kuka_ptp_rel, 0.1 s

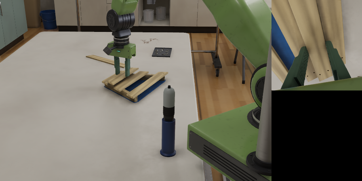R joints -5 45 111 0 23 67, 806 68 806, 0 0 -100, 88 47 0, 38. Torso joints 619. Base. Camera -514 810 1381, 78 -48 -39, -53 -85 -2

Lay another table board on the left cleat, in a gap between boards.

GRIP(32.2)
